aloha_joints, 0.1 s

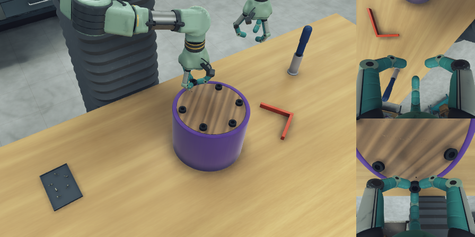R joints 89 -5 -105 76 -114 90 -5, 476 111 226, 0 0 -100, -50 -86 0, 20, tips 0 -20 131, 16 7 131, -15 6 132. L joints 91 69 -96 111 -124 103 -111, 429 388 284, 0 0 -100, -50 -86 0, 42, tips 0 29 133, 25 -14 132, -25 -15 133. Torso joints 481. Base. Camera 1130 -340 973, -56 34 -76, 51 86 0
[1.593, 1.207, -1.676, 1.936, -2.157, 1.798, -1.930, 0.30, 0.000, 0.029, 0.133, 0.025, -0.014, 0.132, -0.025, -0.015, 0.133, 1.557, -0.095, -1.832, 1.331, -1.985, 1.562, -0.083, 0.14, 0.000, -0.020, 0.131, 0.016, 0.007, 0.131, -0.015, 0.006, 0.132, 0.481, 0.000, 0.000, 0.000]

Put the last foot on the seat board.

[1.593, 1.206, -1.677, 1.935, -2.158, 1.799, -1.931, 0.30, 0.000, 0.029, 0.133, 0.025, -0.014, 0.132, -0.025, -0.014, 0.132, 1.531, -0.096, -1.845, 1.330, -2.001, 1.542, -0.069, 0.03, 0.000, -0.017, 0.130, 0.013, 0.004, 0.129, -0.012, 0.004, 0.130, 0.481, 0.000, 0.000, 0.000]
